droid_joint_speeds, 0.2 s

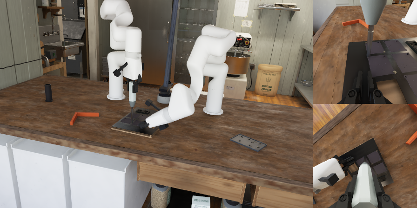R joints 44 3 -11 115 1 62 66, 464 -63 221, 0 1 -100, -55 -84 -1, 34. L joints 7 34 12 116 72 55 -143, 493 15 42, -18 -82 -54, -98 21 0, 12. Camera 1652 373 604, -91 -24 -35, -27 96 5

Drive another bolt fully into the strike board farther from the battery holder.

[0.00, -0.02, 0.00, 0.04, 0.00, -0.02, 0.00, 1.00, 0.00, 0.00, 0.00, 0.00, 0.00, 0.00, 0.00, 0.87]
